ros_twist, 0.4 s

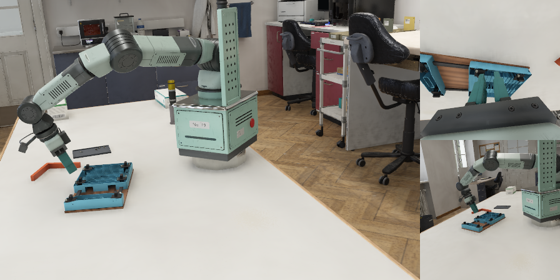R 323 406 838, -22 -31 -93, 82 -58 -1, 20. Camera -783 1411 1347, 48 -83 -30, -87 -48 -6

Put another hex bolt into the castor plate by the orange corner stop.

twist: {linear: {x: 0.087, y: -0.118, z: 0.051}, angular: {x: 0.34, y: -0.14, z: 0.58}}
gripper: {position: 0.020}
